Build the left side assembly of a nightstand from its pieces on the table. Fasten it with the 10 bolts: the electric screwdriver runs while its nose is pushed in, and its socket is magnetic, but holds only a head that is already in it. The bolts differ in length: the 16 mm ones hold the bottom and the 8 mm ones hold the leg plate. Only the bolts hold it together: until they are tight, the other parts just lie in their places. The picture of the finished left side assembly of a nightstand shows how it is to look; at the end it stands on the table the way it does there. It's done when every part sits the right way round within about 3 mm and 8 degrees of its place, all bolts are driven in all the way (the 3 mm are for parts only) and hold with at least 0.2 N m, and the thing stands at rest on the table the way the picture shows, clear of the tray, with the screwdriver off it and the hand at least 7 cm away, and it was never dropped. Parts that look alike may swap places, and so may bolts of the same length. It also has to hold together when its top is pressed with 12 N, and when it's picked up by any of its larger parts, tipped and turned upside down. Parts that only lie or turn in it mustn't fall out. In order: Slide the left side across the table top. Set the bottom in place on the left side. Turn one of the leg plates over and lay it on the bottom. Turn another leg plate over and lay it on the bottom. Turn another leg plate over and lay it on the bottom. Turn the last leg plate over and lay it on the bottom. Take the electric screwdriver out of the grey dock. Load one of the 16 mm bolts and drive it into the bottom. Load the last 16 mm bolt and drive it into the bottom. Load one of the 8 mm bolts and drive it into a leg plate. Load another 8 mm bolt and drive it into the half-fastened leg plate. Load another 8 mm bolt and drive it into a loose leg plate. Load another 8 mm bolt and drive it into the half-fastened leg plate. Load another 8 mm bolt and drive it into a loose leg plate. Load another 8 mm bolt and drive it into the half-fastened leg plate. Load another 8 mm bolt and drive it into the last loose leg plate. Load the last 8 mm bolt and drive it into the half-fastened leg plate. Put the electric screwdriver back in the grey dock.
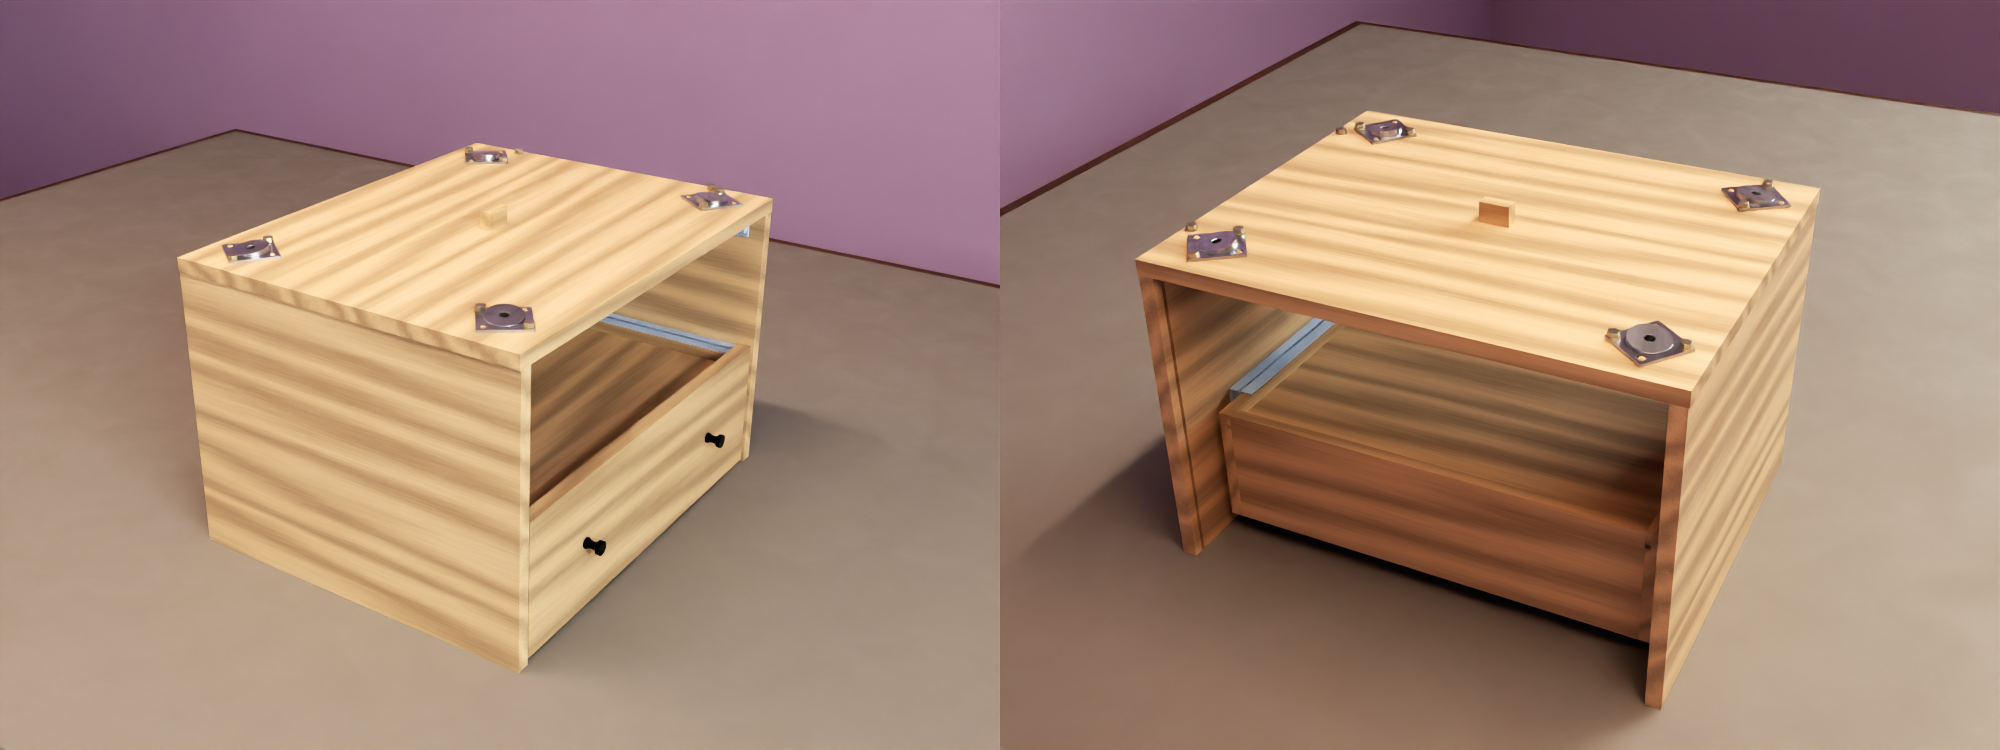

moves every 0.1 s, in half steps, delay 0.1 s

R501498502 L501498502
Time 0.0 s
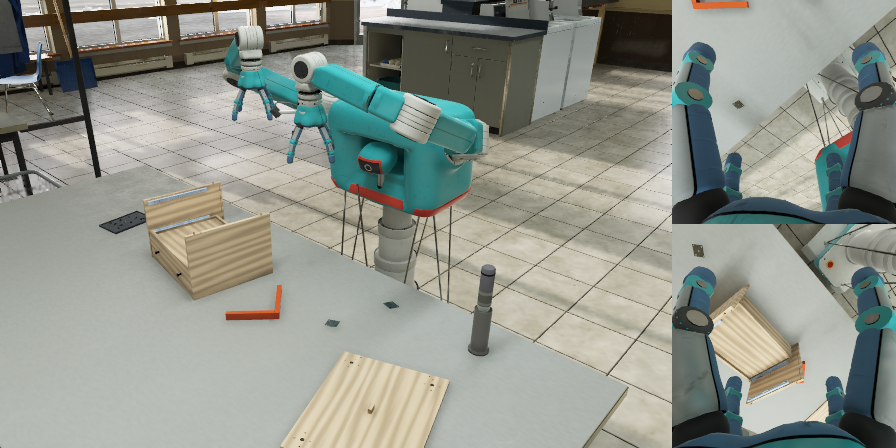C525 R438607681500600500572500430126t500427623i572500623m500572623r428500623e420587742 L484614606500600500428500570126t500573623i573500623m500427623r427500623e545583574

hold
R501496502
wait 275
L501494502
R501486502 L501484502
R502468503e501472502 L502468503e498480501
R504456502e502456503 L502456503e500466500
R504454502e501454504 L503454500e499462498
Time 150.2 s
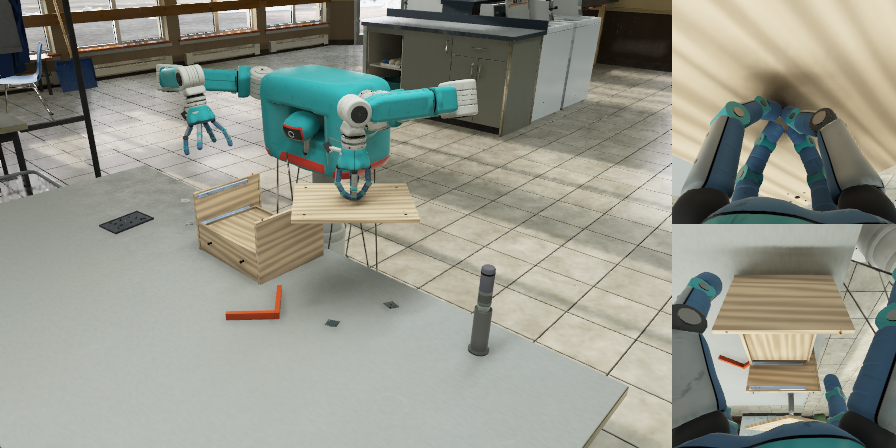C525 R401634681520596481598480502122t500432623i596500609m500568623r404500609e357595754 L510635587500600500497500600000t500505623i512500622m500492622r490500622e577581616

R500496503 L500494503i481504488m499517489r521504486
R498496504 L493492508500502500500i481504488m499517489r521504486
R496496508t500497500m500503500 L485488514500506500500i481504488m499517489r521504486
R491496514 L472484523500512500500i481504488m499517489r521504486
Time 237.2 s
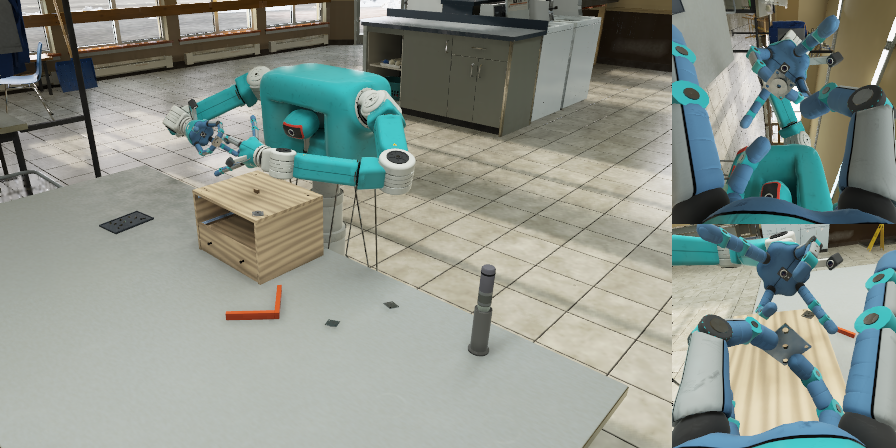C525 R415622653571511430449577460017t500484611i587500616m500515611r414500616e362635760 L427620640429500570450430449038t500526611i590500614m500474611r404500609e538625601

R527490470480500497500
R521494482486500498500
R514494489490500500500
hold
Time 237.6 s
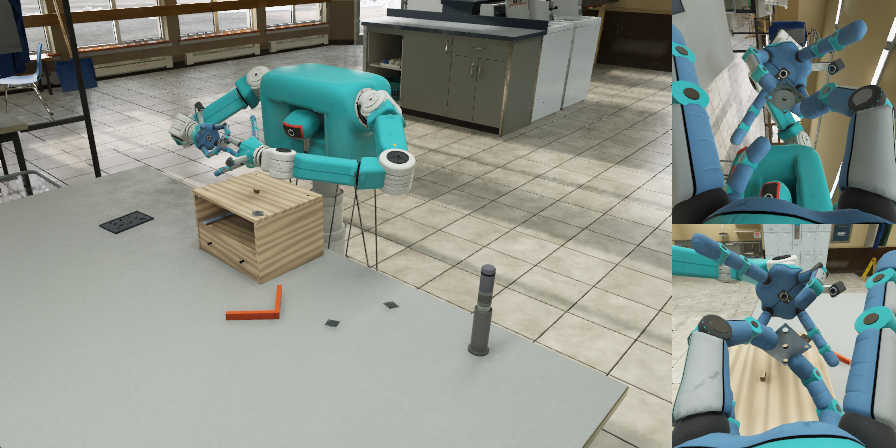C525 R420620647572500430451571450017t500484611i587500616m500515611r414500616e368641752 L427620640429500570450430449038t500526611i590500614m500474611r404500609e538625601

hold
hold
hold
hold
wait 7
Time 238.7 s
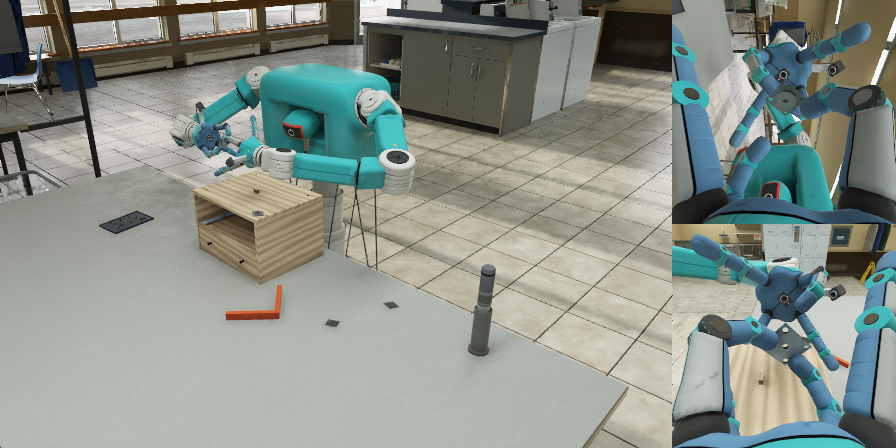C525 R421620646571500430451571449017t500484611i587500616m500515611r414500616e369642751 L427620640429500570450430449038t500526611i590500614m500474611r404500609e538625601

hold
hold
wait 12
L498496504
L493496510
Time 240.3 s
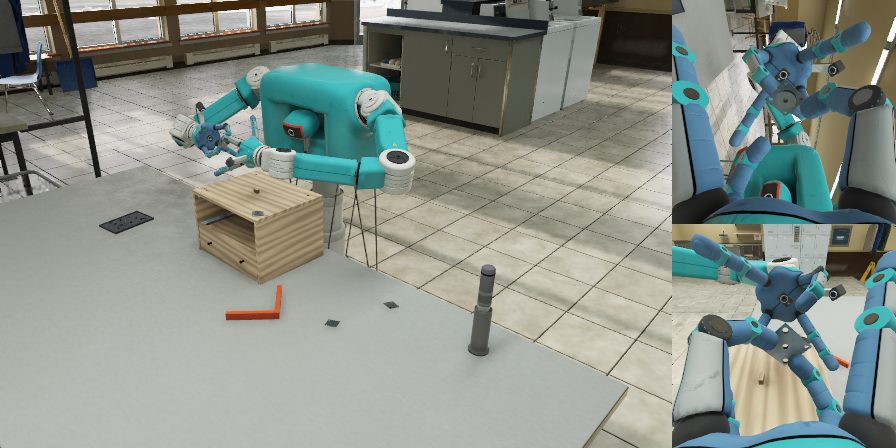C525 R421620646571500430451571449017t500484611i587500616m500515611r414500616e369642751 L427620640429500570450430449038t500526611i590500614m500474611r404500609e538625601

L485496516
L481496522501498502500
L480496523
L481496522
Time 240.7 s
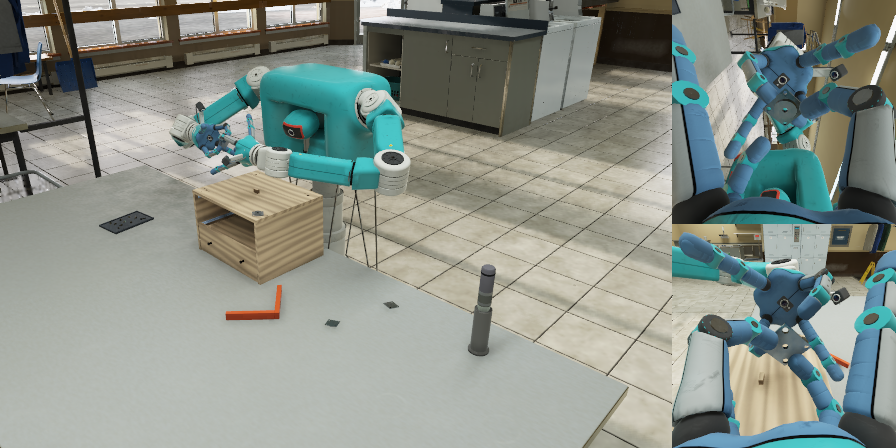C525 R421620646571500430451571449017t500484611i587500616m500515611r414500616e369642751 L423620644428499570451430448038t500526611i590500614m500474611r404500609e534625601

L485494516
L488494514
L493496510
L496496508
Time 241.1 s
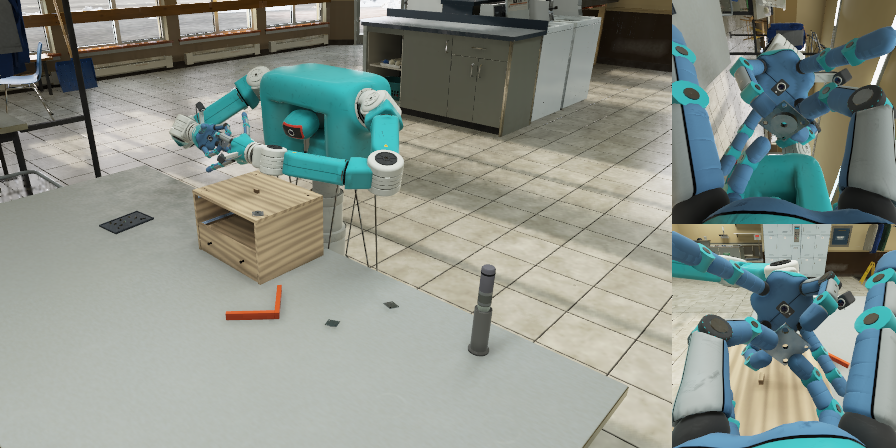C525 R421620646571500430451571449017t500484611i587500616m500515611r414500616e369642751 L420619646428499570451430448038t500526611i590500614m500474611r404500609e530625601

L498496504
hold
hold
hold
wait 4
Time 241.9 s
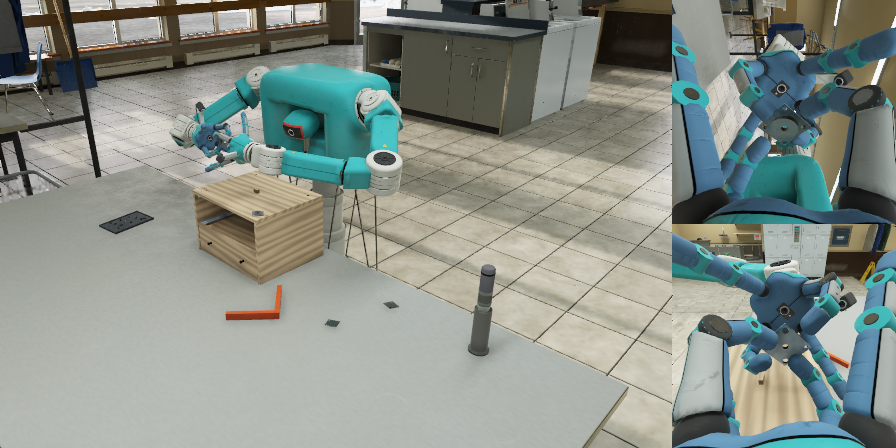C525 R421620646571500430451571449017t500484611i587500616m500515611r414500616e369642751 L419619647428499570451430448038t500526611i590500614m500474611r404500609e530626602

hold
hold
hold
hold
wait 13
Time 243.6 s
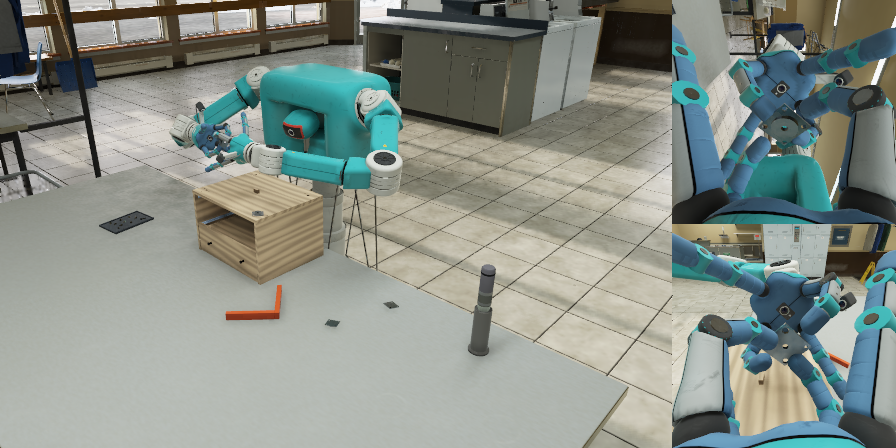C525 R421620646571500430451571449017t500484611i587500616m500515611r414500616e369642751 L419619647428499570451430448038t500526611i590500614m500474611r404500609e530626602

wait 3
Lt500498500i506500495m500502500
Lt500495500m500504500
hold
Lt500496500i503500497m500504500
Lt500497500m500504500
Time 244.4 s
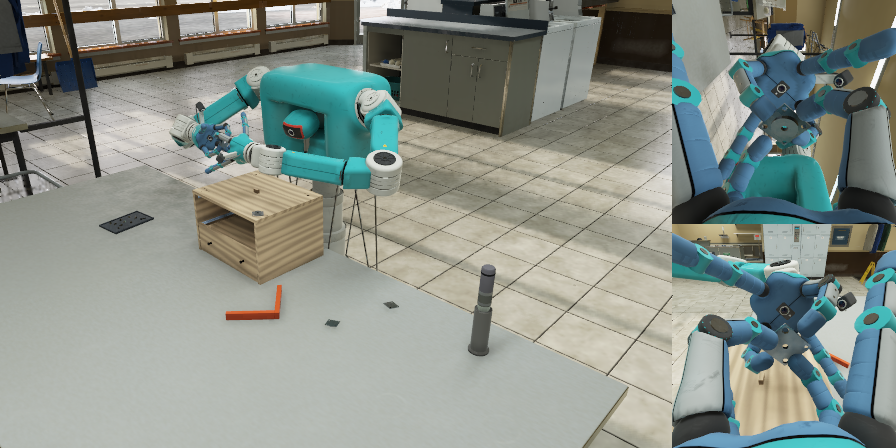C525 R421620646571500430451571449017t500484611i587500616m500515611r414500616e369642751 L419619647428499570451430448032t500522611i595500610m500477611r404500609e530626602

Lt500497500m500504500
Lt500502500m500504500
Lt500501500m500501500
Lt500500499i502500498m500501499r502500502
Lt500498499i501500499m500501499r503500503
Lr503500503
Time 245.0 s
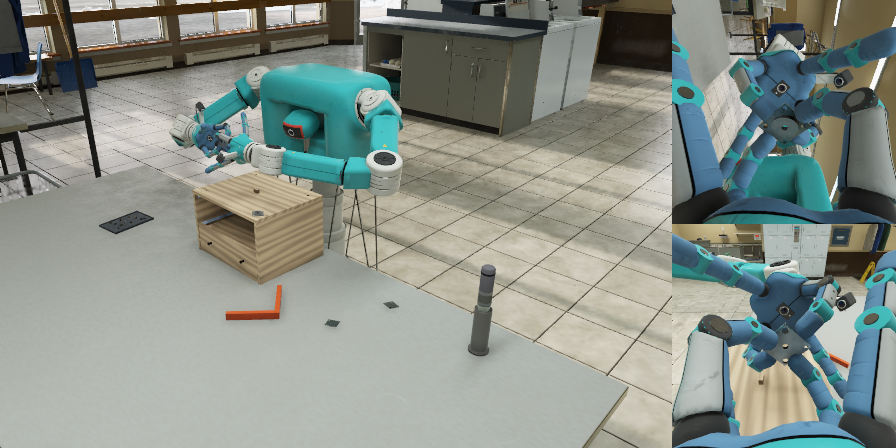C525 R421620646571500430451571449017t500484611i587500616m500515611r414500616e369642751 L419619647428499570451430448027t500521611i593500611m500480611r404500609e530626602

Li501500499r503500502
Lr501500500
hold
Lr501500501
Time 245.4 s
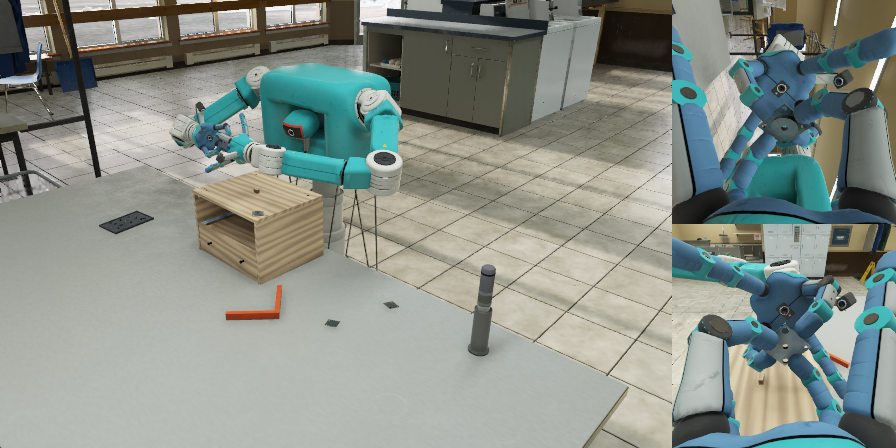C525 R421620646571500430451571449017t500484611i587500616m500515611r414500616e369642751 L419619647428499570451430448026t500520611i591500613m500480611r408500612e530626602

Lm500503499r501500501
Lt500497499i501500499m500506498r502500502
Li499500500r505500504
Li499500501r505500504
Lt500497499r505500503
Li501500499r503500502
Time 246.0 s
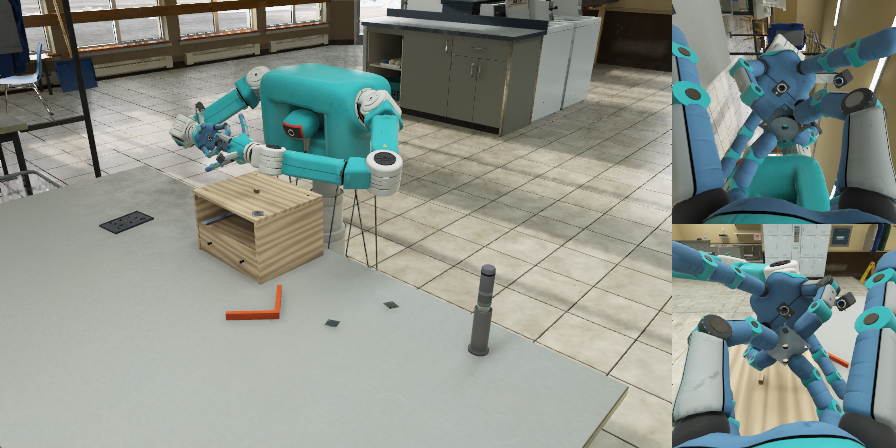C525 R420620646571500430451571449017t500484611i587500616m500515611r414500616e368642751 L419619647428499570451430448024t500520611i588500615m500482610r411500615e530626602

Lr502500501
Lt500497498r502500501
Li498500501
Ri504500497m500497498r499500499 Li497500502
Rt500498499m500501499r496500497 Li496500502
Rt500492501i508500493m500508500r492500494 Li496500502
Rt500490500i506500495m500511500r491500493 Li497500502
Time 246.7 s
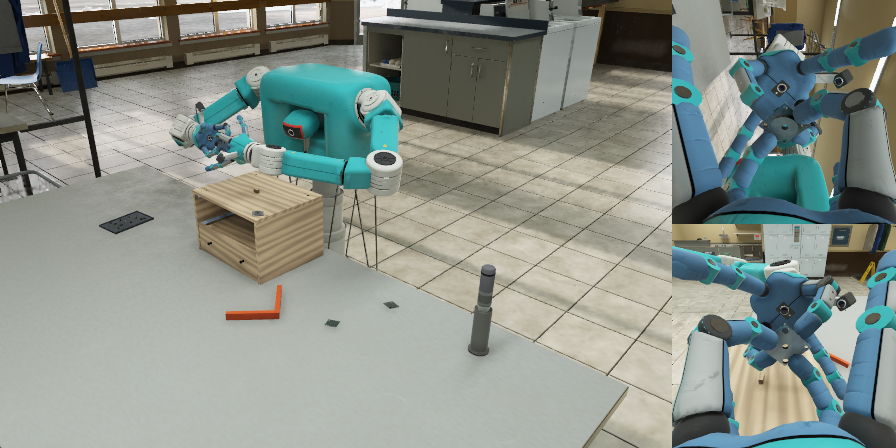C525 R421620646571500430451571449017t500484611i588500616m500515611r413500616e368642751 L419619647428499570451430448024t500519611i586500616m500482611r416500617e530626602

Rt500489501m500513501
R500498500t500495500m500511502
Rm500504501
hold
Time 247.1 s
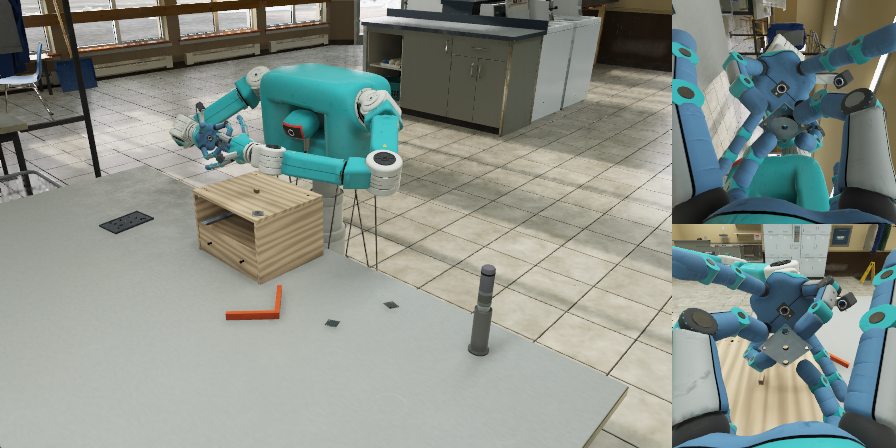C525 R421620646571500430451571449039t500473611i590500614m500526611r405500609e369642751 L419619647428499570451430448024t500519611i584500618m500482611r416500617e530626602

Rm500499500 Lm500505497
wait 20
Lt500497499
hold
R500496503 L503496500i499500500r501500501
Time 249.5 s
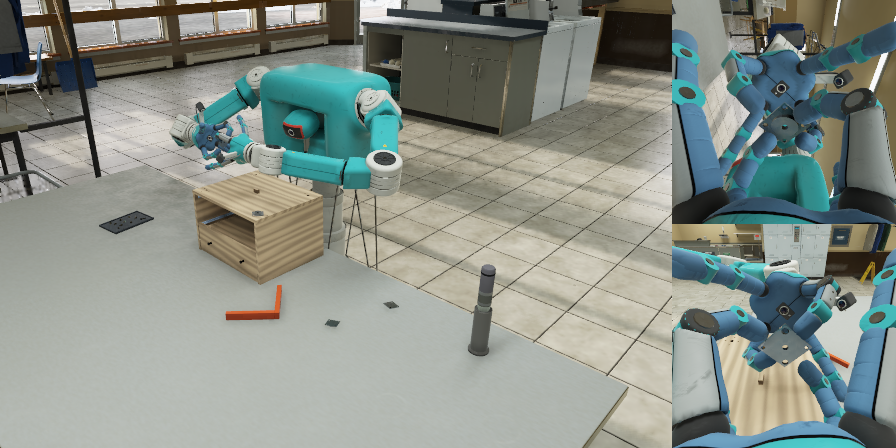C525 R421620646571500430451571449040t500473611i590500614m500527611r404500609e369642751 L419619647428499570451430448024t500519611i583500618m500482611r416500617e530626602

R498496507 L506496498i498500501r502500501
R490496513 L514496492m500504498
R483496520 L522498489t500498499m500503498
R470496533 L529500486498500497500i501500500
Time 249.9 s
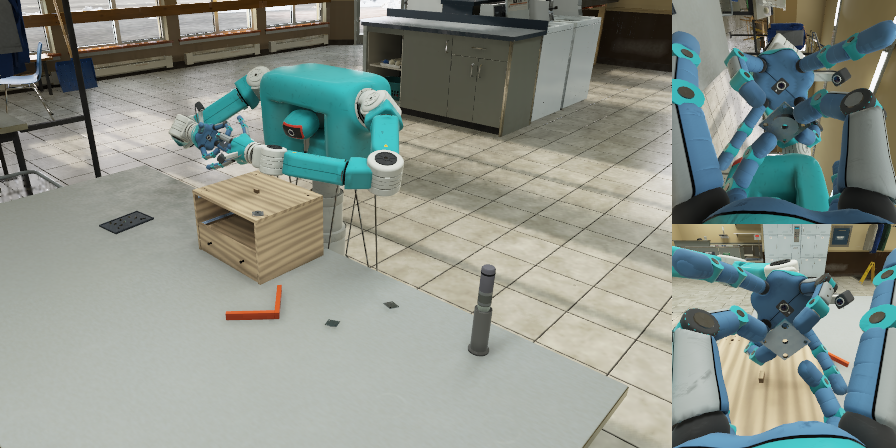C525 R420620647571500430451571449040t500473611i590500614m500527611r404500609e368642752 L420619647428499570451430448024t500519611i582500619m500482611r418500618e531625601

R456496545 L534502482496500495500i501500499r499500499
R445496556 L535500484492500493500i502500499r498500499
R438496564 L534500489490500490500m500502499r497500499
R433496568 L528500494489500488500i502500499
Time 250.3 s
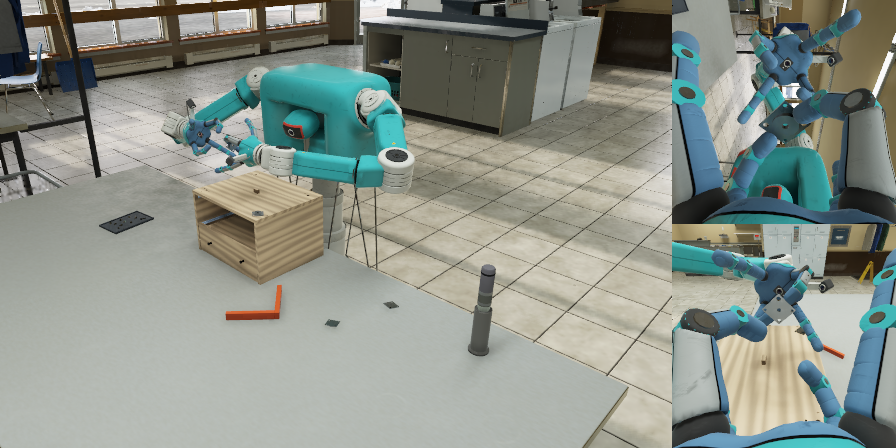C525 R412620655571500430451571450040t500473611i590500614m500527611r404500609e366644762 L426620643428502569449430450023t500519611i582500619m500482610r418500618e538623601

R432496569 L522500496489500488500r499500499
R432494566 L519500498488500487500i501500499r499500499
R432494566 L519498498488502487500
R433496568 L517500500486502488500i501500499
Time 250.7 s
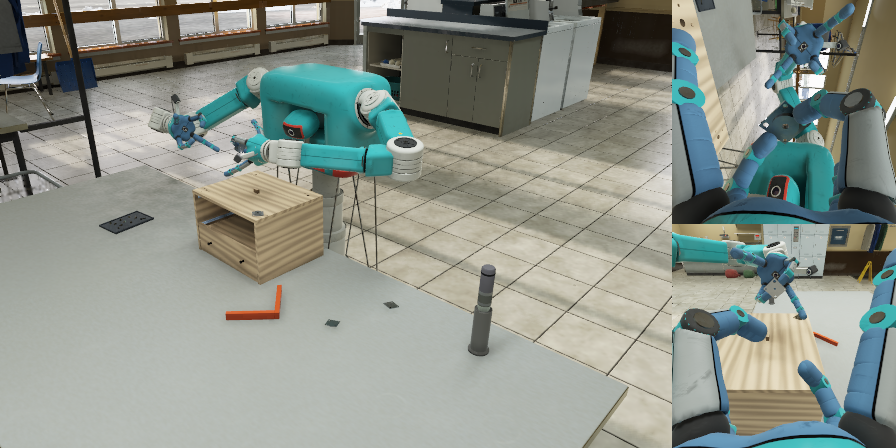C525 R395620671571500430450571450040t500473611i590500614m500527611r404500609e365644776 L432622641429516568443431456023t500519611i584500617m500482610r415500617e543614600

R433496568 L516500498488500487500
R440496563 L516498498488500487500i501500499
R448498554e497486540 L517498500488500487500
R460498540 L517500500488500487500
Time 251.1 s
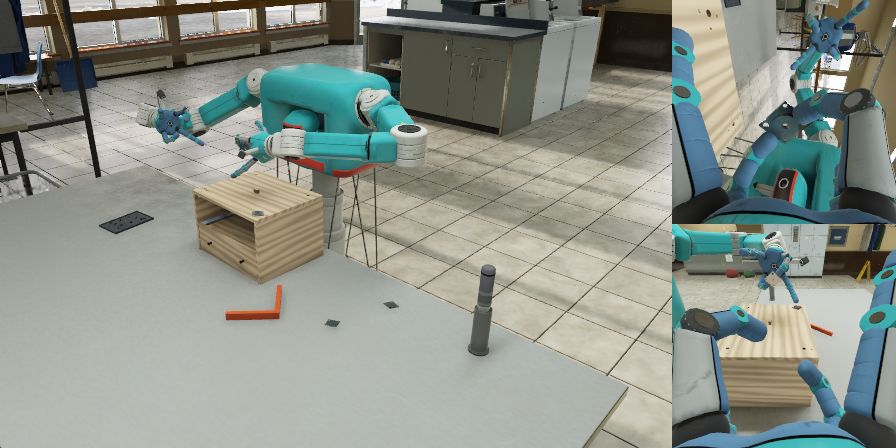C525 R381619685571500430451571449040t500473611i590500614m500527611r404500609e366643787 L436623641431529567436433463023t500519611i585500617m500482610r415500616e545606599

R473496528 L517500500486500488500
R486496515 L516500498486500488500
L516500498488500487500
L517498500488500487500
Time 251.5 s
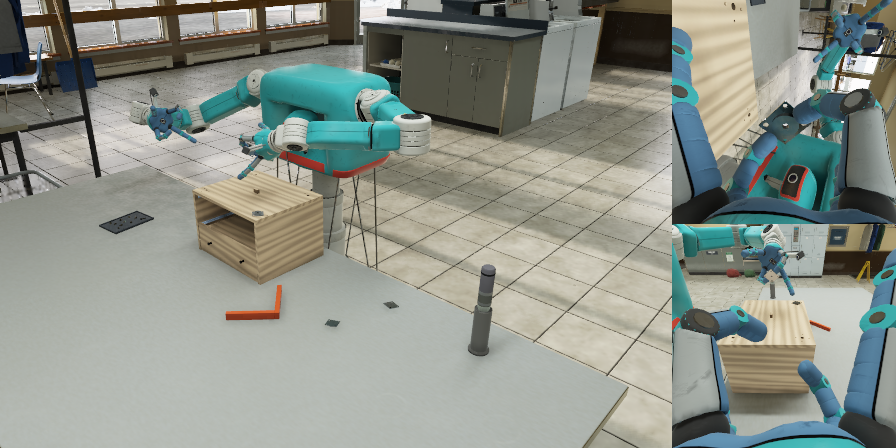C525 R374620692571500430451571449040t500473611i590500614m500527611r404500609e365641792 L439624640435542563429436470023t500519611i586500616m500482610r415500616e547599600

L517500500488500487500
L517500500488500487500e501466504
L517500500488500487500
L516500501488500487500
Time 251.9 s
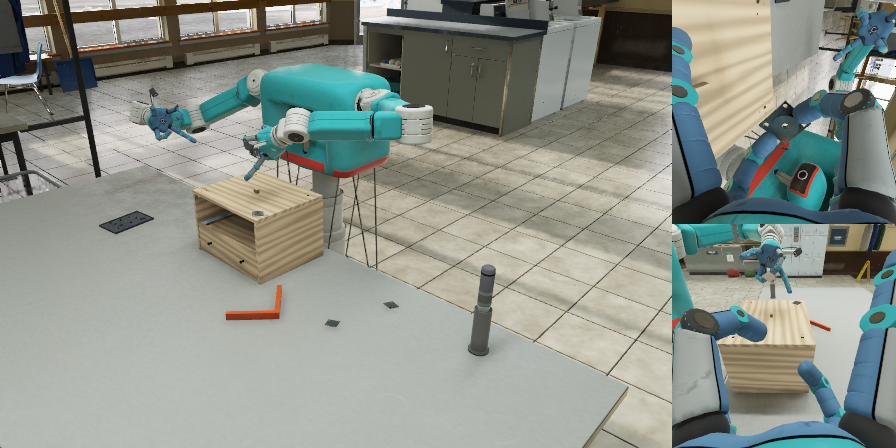C525 R374620692571500430451571449040t500473611i590500614m500527611r404500609e365641792 L443625639440554558423441475023t500519611i586500616m500482610r415500616e547592601

L516502501488500487500
L517500500488500487500
L517500500486500488500
L516500501486502488500
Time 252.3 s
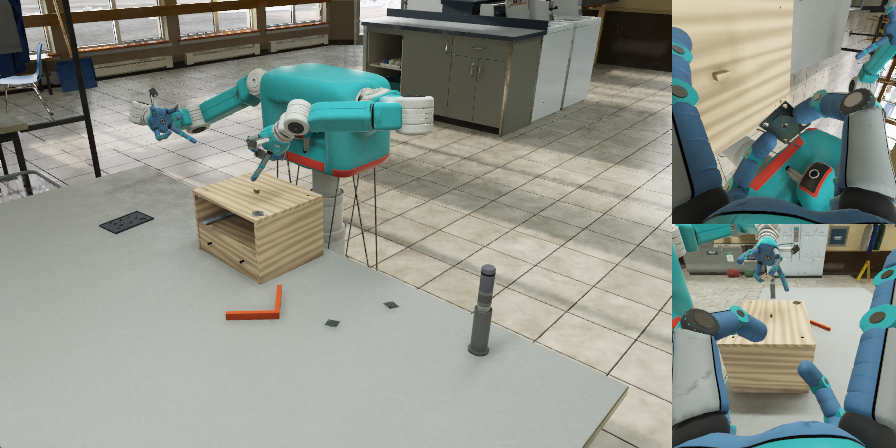C525 R374620692571500430451571449040t500473611i590500614m500527611r404500609e366641792 L447626639445565553418447480023t500519611i586500616m500482610r415500616e548587601

L516500501488500487500
L516500501488500487500
L516502501488500487500
L516502501488500487500
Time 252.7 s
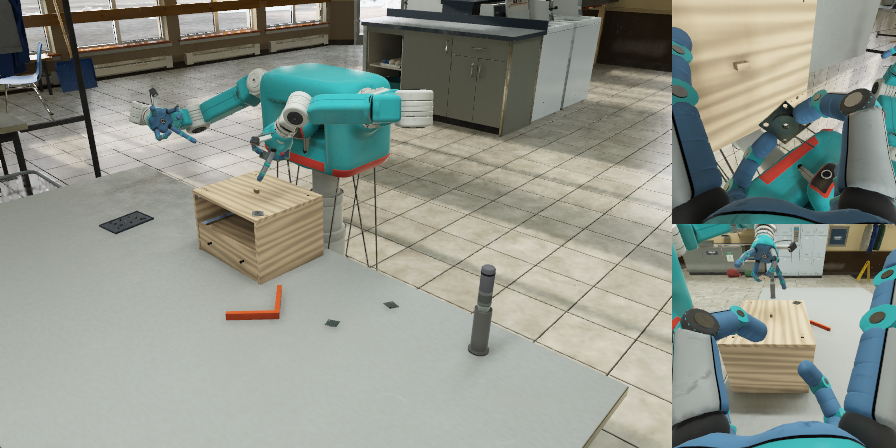C525 R374620692571500430451571449040t500473611i590500614m500527611r404500609e366641792 L450627639452575546413453486023t500519611i586500616m500482610r415500616e547583602

L516500501488500487500
L516502501488500487500
L517502502488500487500
L517500502488502487500
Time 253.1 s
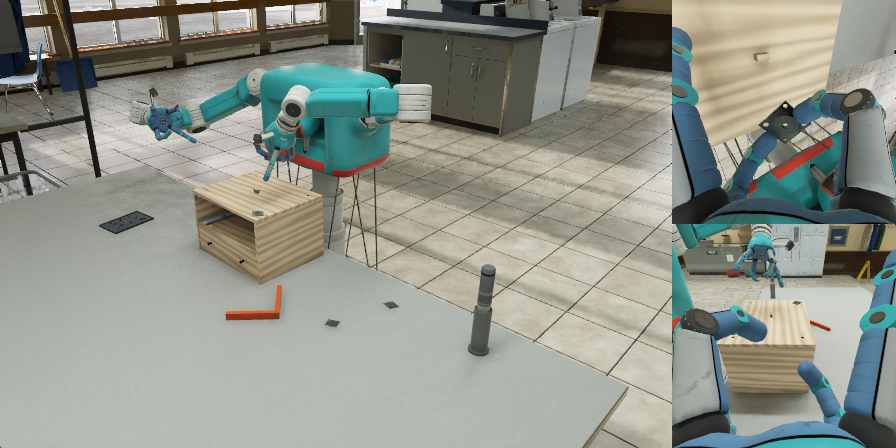C525 R374620692571500430451571449040t500473611i590500614m500527611r404500609e366641792 L453628638460583539409461489023t500519611i586500616m500482610r415500616e546581603

L514500502486502488500
L514502502486502488500
L516502501488502487500
L516502501488502487500
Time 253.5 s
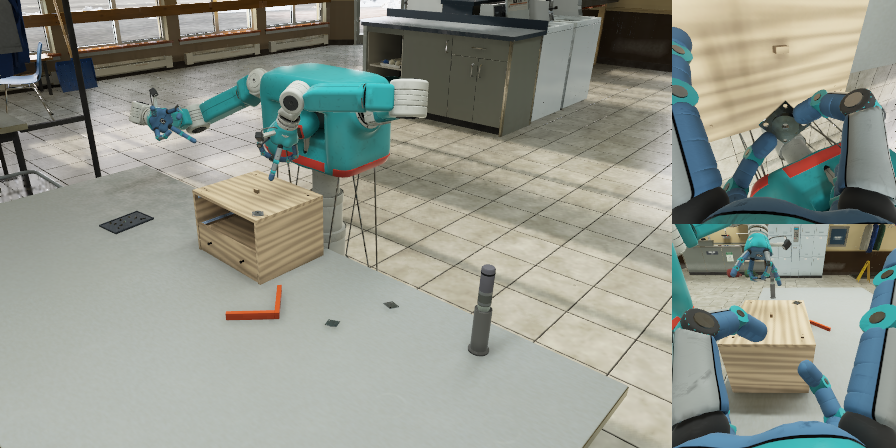C525 R374620692571500430451571449040t500473611i590500614m500527611r404500609e366641792 L457630638469590530405469494023t500519611i586500616m500482610r415500616e543578603

L514502502487502490500
L514502502487502490500
L516502501488500487500
L516502501488502487500e486484505
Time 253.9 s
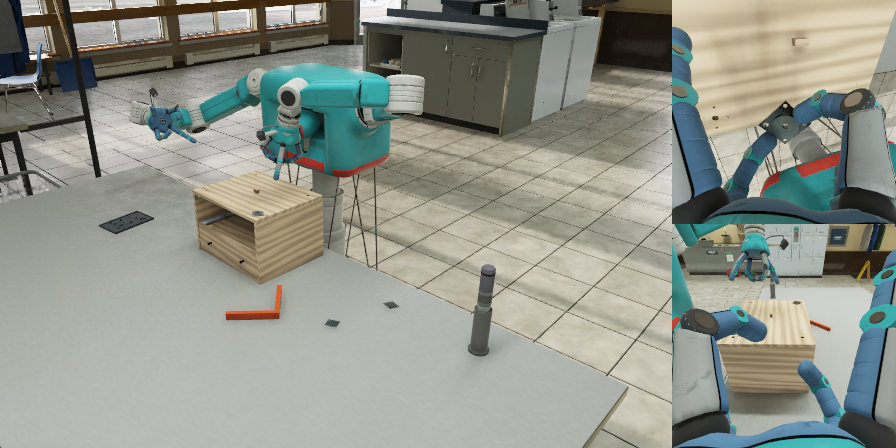C525 R374620692571500430451571449040t500473611i590500614m500527611r404500609e366641792 L459631638476594523403476497023t500519611i586500616m500482610r415500616e541576603

L514502502486502488500
L515502504486502488500
L516502501489502488500t500498499
L518504501489502488500
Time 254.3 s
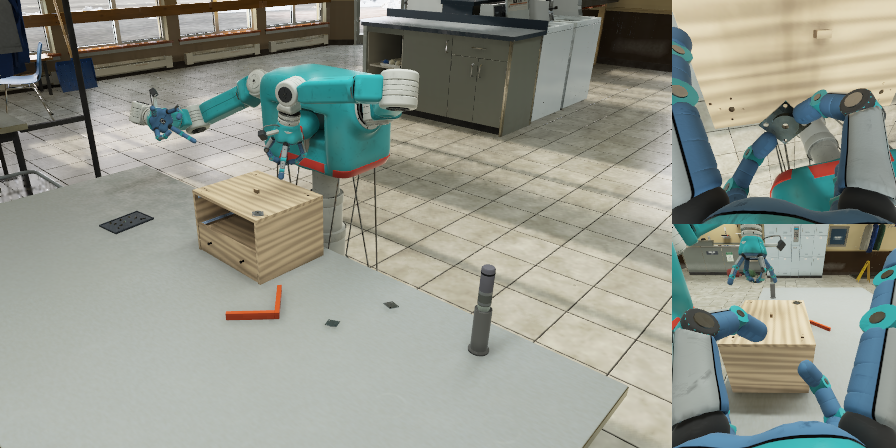C525 R374620692571500430451571449040t500473611i590500614m500527611r404500609e365641792 L463632638487598513401486501023t500519611i586500616m500482610r415500616e537573604

L518504501488502487500
L521506502488504487500
L530510503490504490500
L544520502492504493500
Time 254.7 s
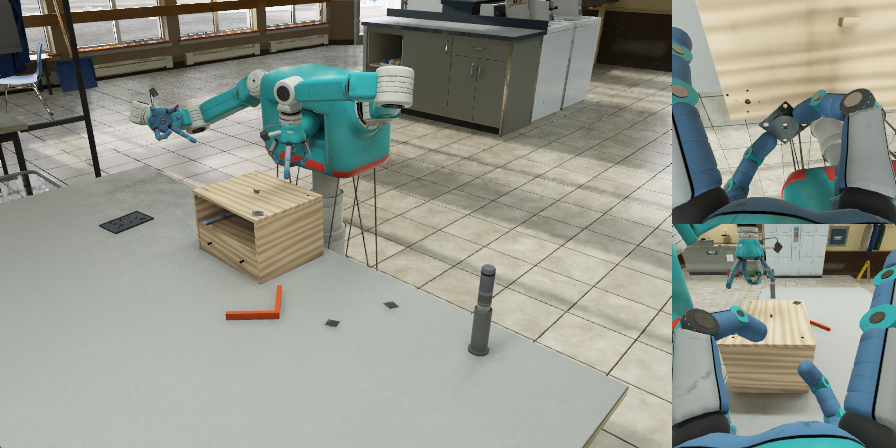C525 R374620692571500430451571449040t500473611i590500614m500527611r404500609e365641792 L467634638496600504400496504023t500519611i586500616m500482610r415500616e534572605

L556530501495506496500
L556536501498508497500
L550540500499508498500
L538534501500508500500
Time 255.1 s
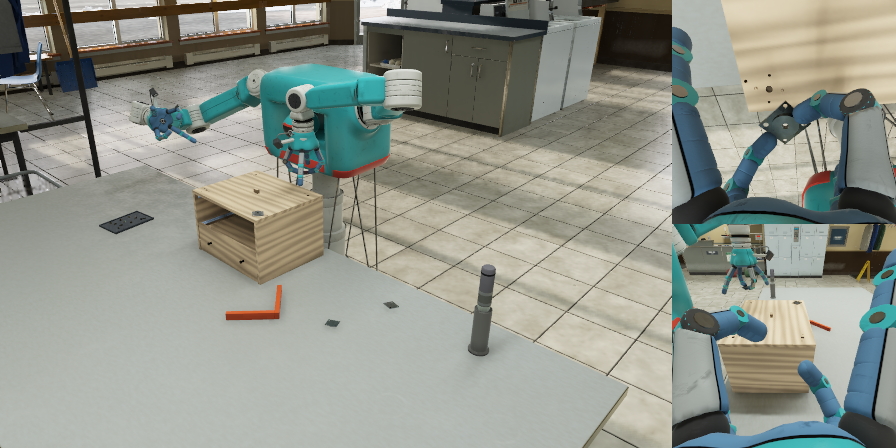C525 R374620692571500430451571449040t500473611i590500614m500527611r404500609e365641792 L477640638500600500400500507023t500519611i586500616m500482610r415500616e541574604

L524524502
L511512502500502500500t500498499m500502499
hold
Lm500501500
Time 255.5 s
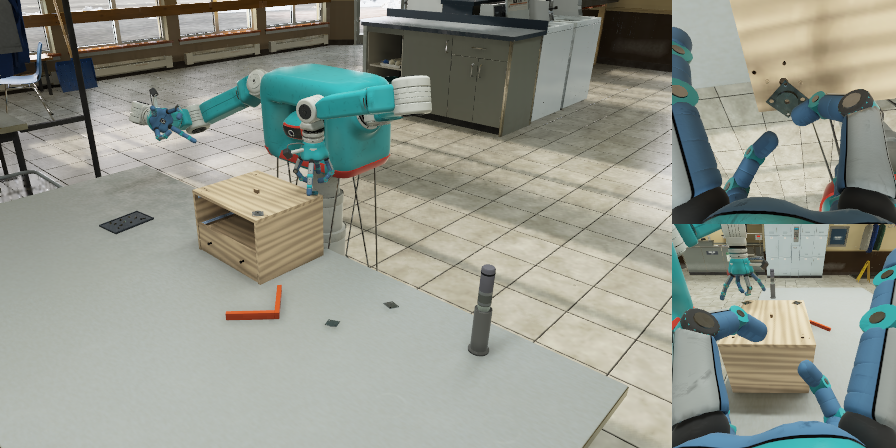C525 R374620692571500430451571449040t500473611i590500614m500527611r404500609e365641792 L484647638500600500401500512020t500517610i586500616m500484609r415500616e546577604

Lm500501500
hold
Lt500499500m500501500
hold
Lm500501500
Lt500499500
Lm500501500
hold
Lm500501500
Lt500499500
hold
Lm500501500
hold
hold
Lt500499500m500501500
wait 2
Lm500501500
hold
